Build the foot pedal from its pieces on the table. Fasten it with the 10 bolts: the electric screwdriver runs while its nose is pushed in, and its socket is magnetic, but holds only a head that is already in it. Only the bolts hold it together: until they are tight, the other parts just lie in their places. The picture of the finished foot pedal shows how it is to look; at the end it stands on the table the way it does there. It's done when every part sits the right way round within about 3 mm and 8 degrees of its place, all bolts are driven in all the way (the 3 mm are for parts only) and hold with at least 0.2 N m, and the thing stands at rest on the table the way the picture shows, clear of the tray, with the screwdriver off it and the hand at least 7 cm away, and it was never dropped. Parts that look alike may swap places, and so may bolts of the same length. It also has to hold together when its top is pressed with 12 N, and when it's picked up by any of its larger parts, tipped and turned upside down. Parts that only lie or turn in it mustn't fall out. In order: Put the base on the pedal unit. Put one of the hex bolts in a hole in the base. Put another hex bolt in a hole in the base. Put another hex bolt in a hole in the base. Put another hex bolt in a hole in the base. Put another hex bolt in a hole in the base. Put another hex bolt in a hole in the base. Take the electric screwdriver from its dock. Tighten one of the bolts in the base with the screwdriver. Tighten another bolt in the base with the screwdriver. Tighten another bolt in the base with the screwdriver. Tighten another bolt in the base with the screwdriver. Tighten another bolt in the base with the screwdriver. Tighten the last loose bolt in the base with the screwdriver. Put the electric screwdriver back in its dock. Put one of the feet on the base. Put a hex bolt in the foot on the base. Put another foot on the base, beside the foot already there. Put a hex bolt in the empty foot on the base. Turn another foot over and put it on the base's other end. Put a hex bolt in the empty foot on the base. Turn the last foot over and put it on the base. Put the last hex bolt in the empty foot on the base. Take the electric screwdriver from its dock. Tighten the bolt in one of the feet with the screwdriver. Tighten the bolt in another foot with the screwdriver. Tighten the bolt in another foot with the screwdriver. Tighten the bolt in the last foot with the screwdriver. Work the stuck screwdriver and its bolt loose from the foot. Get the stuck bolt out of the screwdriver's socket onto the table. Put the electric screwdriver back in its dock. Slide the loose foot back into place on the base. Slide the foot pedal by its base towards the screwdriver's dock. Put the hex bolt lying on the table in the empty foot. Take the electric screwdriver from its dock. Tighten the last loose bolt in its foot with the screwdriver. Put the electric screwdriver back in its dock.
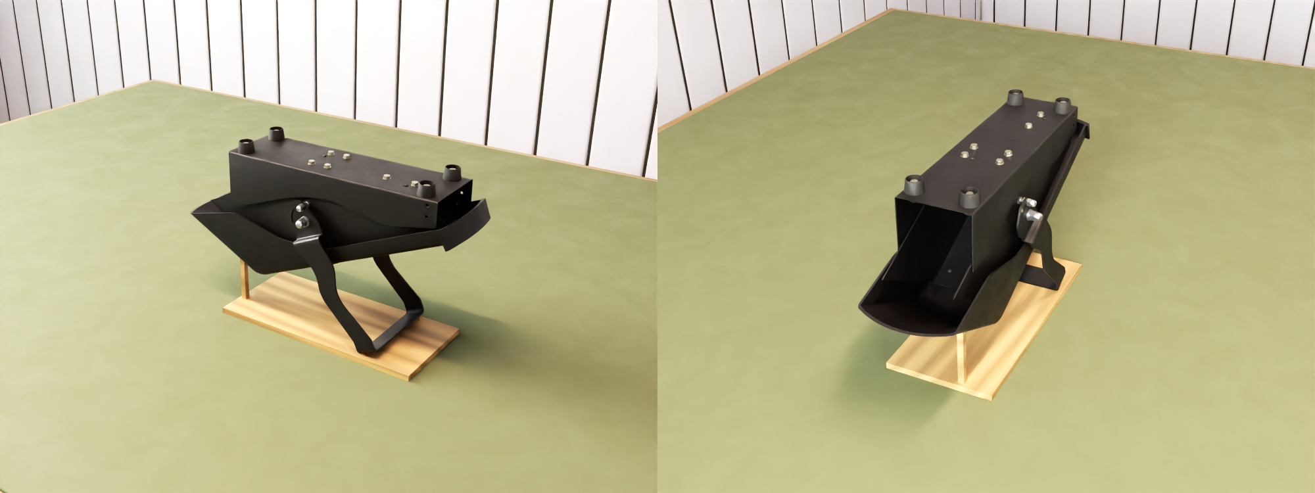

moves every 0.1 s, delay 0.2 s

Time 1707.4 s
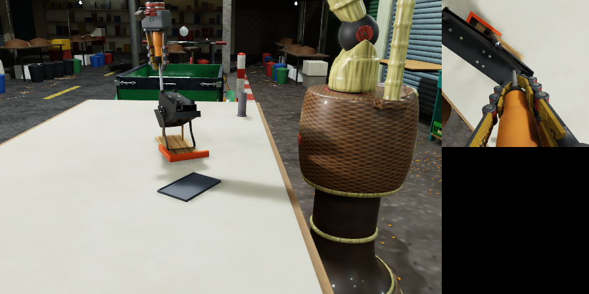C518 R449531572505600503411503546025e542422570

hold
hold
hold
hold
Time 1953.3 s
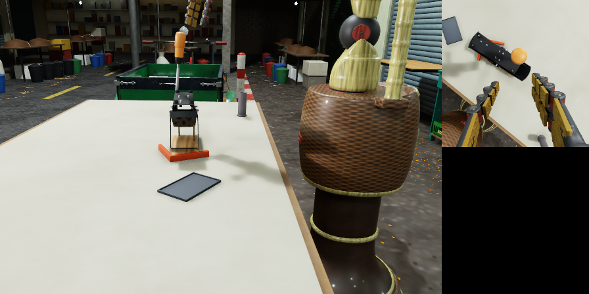C518 R479494586474595482438498579060e594396575

R496518497490508518500
R499521499492505515500
R500524501493502513500
R502526500494500511500
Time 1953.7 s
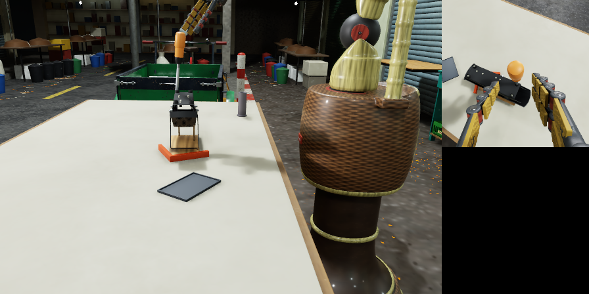C518 R476501583447580472451497587060e601397574

R501527501495500511500e488514508
R501526500495500510500
R502527501495500510500
R502525501495499510500
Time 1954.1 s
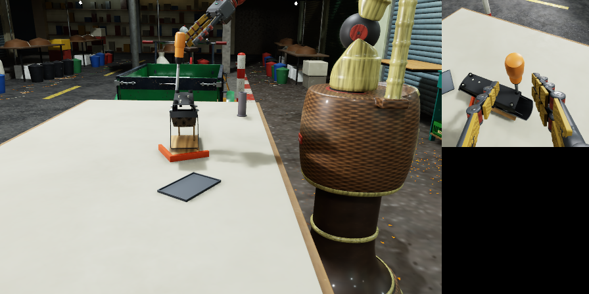C518 R475511583434568467453498588060e599402576

R503526501495500510500
R503525501495500510500
R503525500495500510500
R502522501496500509500
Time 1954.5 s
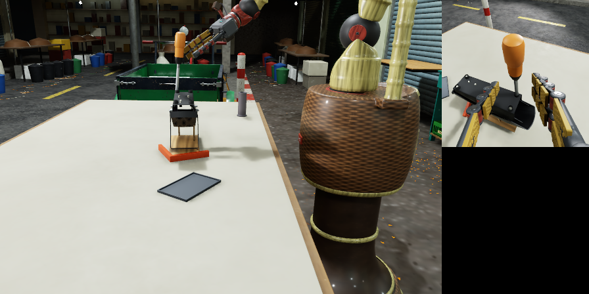C518 R475522584426556462453498588060e593410580

R502519501497501507500
R501513501497501506500
R501507500
hold
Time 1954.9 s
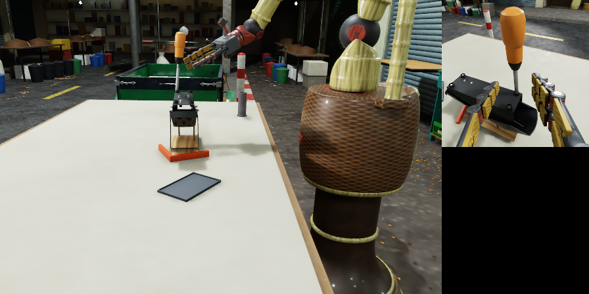C518 R476531584420544459454497589060e587418585

R501498500
hold
hold
hold
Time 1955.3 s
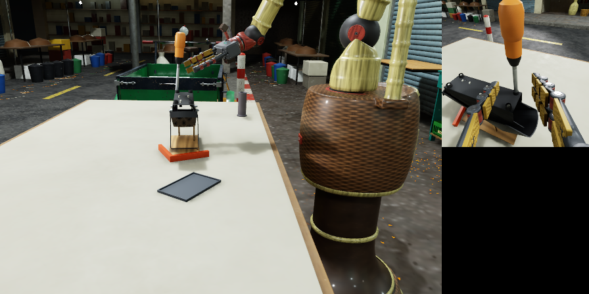C518 R476533584419541459454498589060e585421586

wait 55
R501498500500500500480
R499499499
R497500497
R493502495500499500500
R491503494
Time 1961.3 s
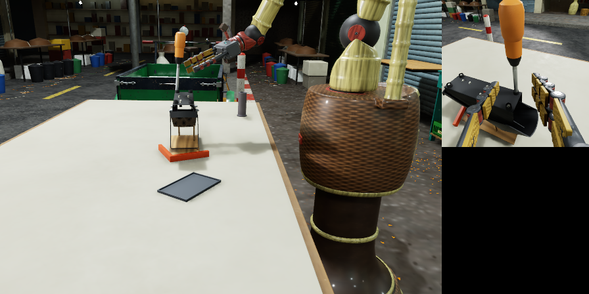C518 R476533584419541459454498589060e585421586

R489504494
R489504494
R490504493501500501500
R490504494501500501488
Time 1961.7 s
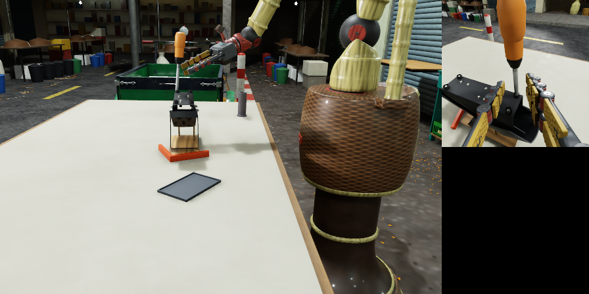C518 R472535582419541458453498588040e582422587

R490503494
R491503496
R493502497
R494502496
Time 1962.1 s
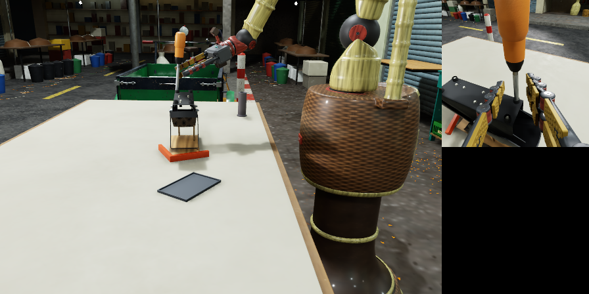C518 R467537579419541458453497588039e578424586

R494501496
R494501496
R495501498
R496501498
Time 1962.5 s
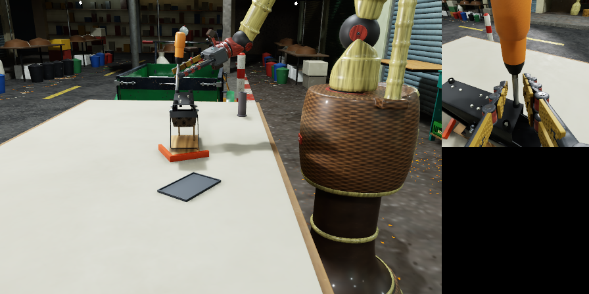C518 R464539578419541458453497588028e576426586

R498500498
hold
hold
hold
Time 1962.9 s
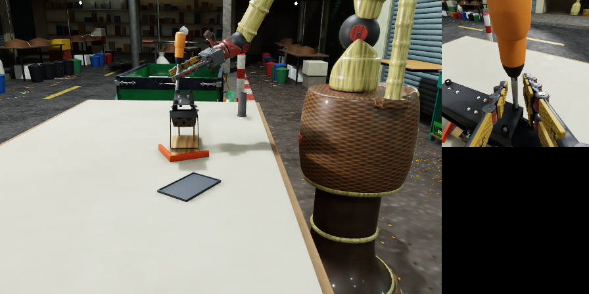C518 R462540577419541458453497588028e574427586

hold
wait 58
R502498501500496500516
R504498502501489501500
R504499503501484501500
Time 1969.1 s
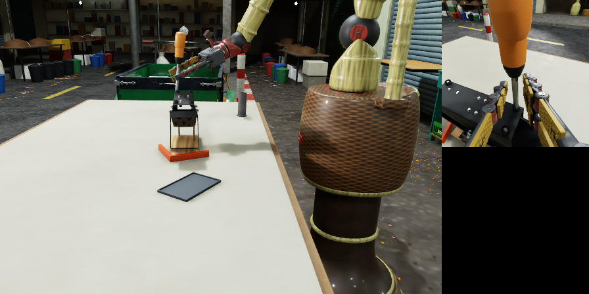C518 R462540577419541458453497588028e574427586

R503500503501482500500
R501499502501482500500
R501498501502482501500
R501498500502482501500
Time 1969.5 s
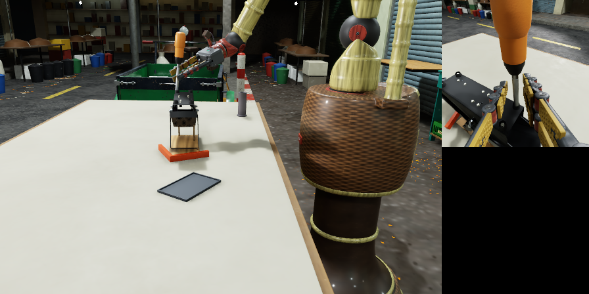C518 R463540577427541445438495578030e569429592

R501498500502482501500
R501498500501482500500
R501498500501482500500
R501498500501485500500
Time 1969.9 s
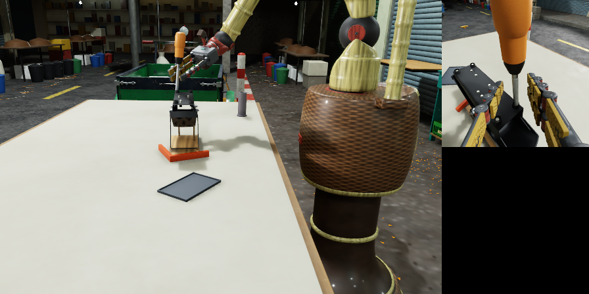C518 R464540578443543430421493560044e562432598

hold
hold
hold
hold
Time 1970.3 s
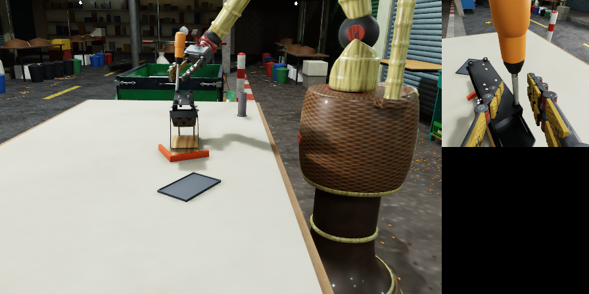C518 R464540579458544421410493544044e556436602

hold
hold
hold
hold
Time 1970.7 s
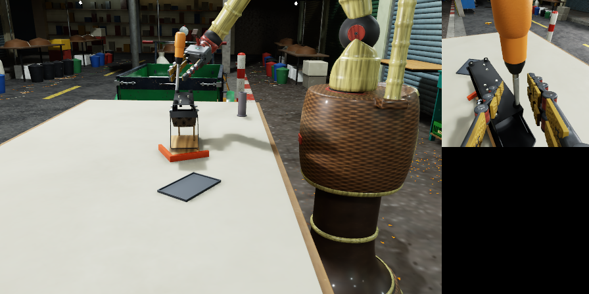C518 R464540579457544421410492544044e557436601

hold
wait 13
R501499499500497501500
R500498499501491501500
R500499499502485500500
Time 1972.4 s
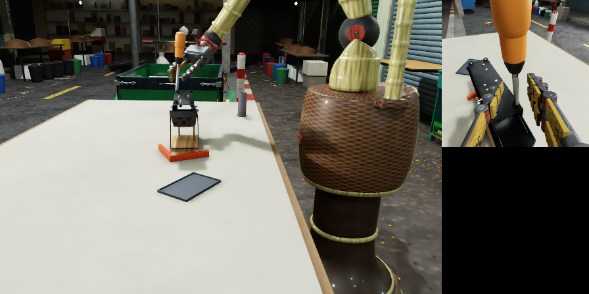C518 R464540579458544421410492544044e557436601

R499498500502482500500
R500499499502482500500
R501498499501482501500
R501498499501482501500
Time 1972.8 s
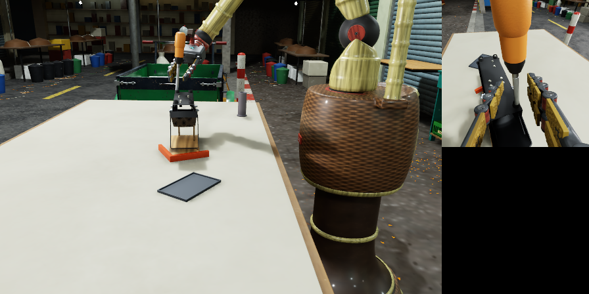C518 R464540579474545415403491525044e551440604

R501499500502482501500
R500498500502482501500
R501498499502482500500
R501498498501485500500
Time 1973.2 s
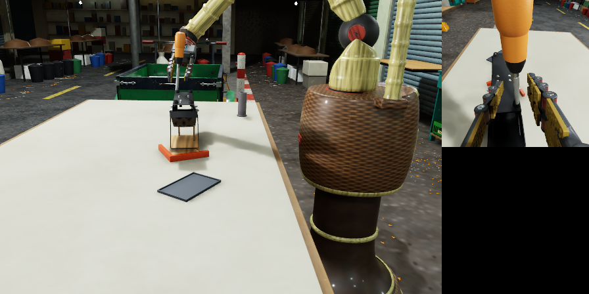C518 R464540580495547412401490500044e543446605

R501498498501491500500
hold
hold
hold
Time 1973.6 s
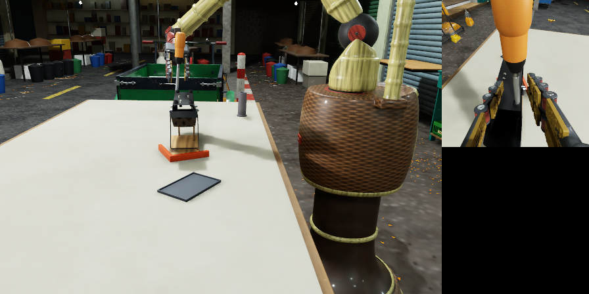C518 R464540580511549413402490482044e536452605

hold
hold
hold
hold
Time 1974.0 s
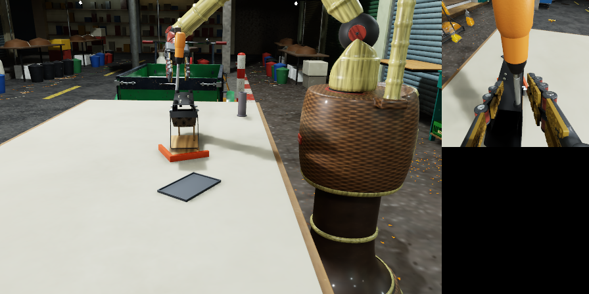C518 R464540580511549413402490482044e536452605

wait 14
R501498499500495500500
R501498499501488501500
R500499499501483501500
R500499499502482501500
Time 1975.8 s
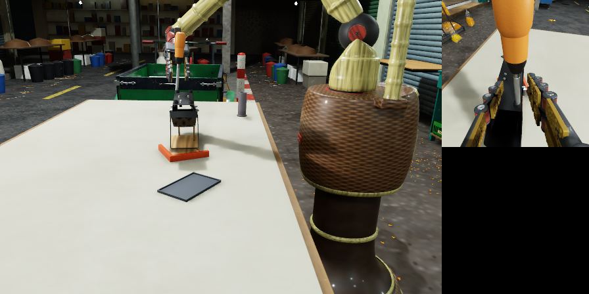C518 R464540580512549413402490481044e535452605

R501499498502482500500
R501498498502482500500
R501498498501482500500
R500498498501482501500
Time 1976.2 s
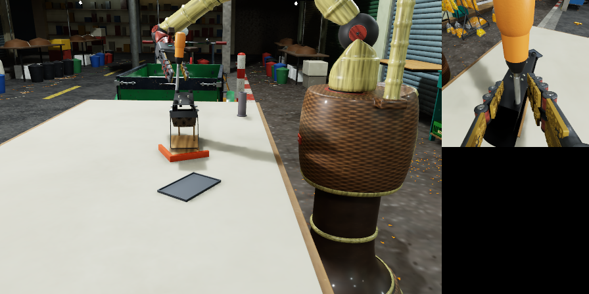C518 R464540581532551420410490458044e528460603

R501498498501485501500
R501498498501489500500e483512494
R501498499501492500500e483503497
R500497500501493500500e482499497
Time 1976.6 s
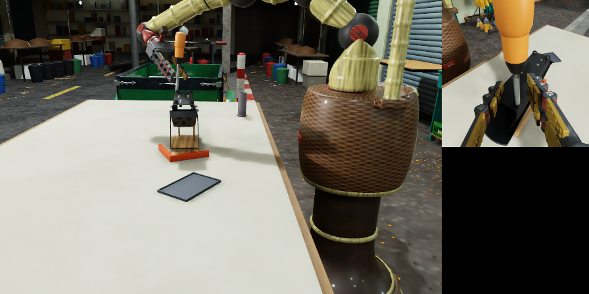C518 R463540581550552431422491438044e521467599

R501500499501493500500e484501497
R503500499500495500500
hold
R504499499
